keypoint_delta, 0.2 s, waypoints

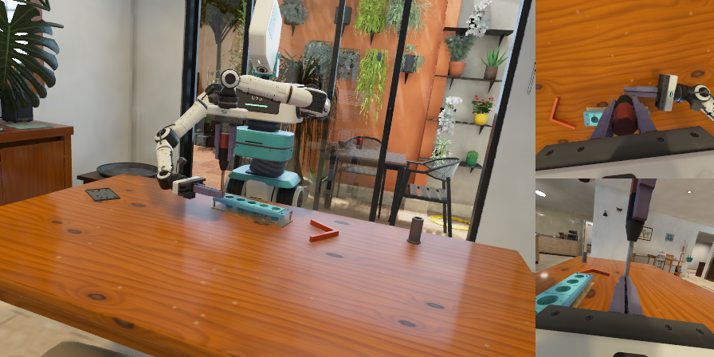R -131 394 1336, 86 -1 -52, -52 0 -86, 3. L -125 258 1330, 0 100 0, -94 0 33, 35. Base. Camera 500, 2 23 97, 100 -10 0

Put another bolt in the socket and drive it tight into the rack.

R500499501502499503497499496 L500507500534501488468501511 B500500500
